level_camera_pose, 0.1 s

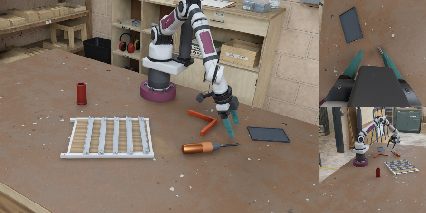R 304 610 1050, 42 89 15, -36 32 -88, 60. Camera 690, 3 46 89, 100 -6 0
R576653512542589515464532412060

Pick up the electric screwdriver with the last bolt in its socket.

R572652515547586518446544428060
